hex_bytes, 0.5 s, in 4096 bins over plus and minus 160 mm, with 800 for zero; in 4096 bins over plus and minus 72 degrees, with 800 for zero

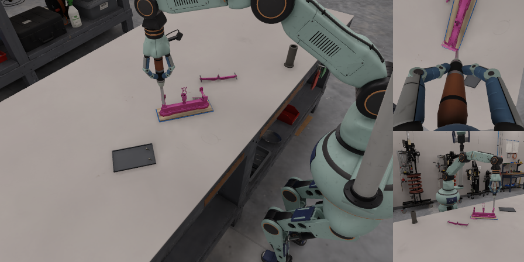R -131 611 852, 1 100 1, 11 0 -99, 22, tips 0 -26 145, 14 7 143, -14 7 143. Base. Camera 836, 0 73 69, 100 1 0

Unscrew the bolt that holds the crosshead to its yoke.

80E8028008017FB66AF2C800800800800800800800800800800800800
